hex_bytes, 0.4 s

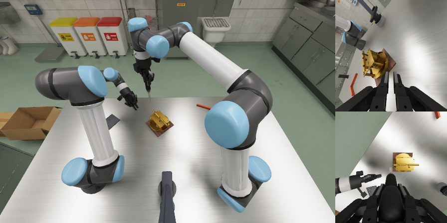R -118 492 588, 0 100 0, 64 -1 -77, 35. L -238 755 604, 54 53 -65, -72 69 -4, 10. Camera 856, 0 80 60, 100 0 0

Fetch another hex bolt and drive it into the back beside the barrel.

7EE7E47DE800800800B4B92399974A5EA6FCD23E26
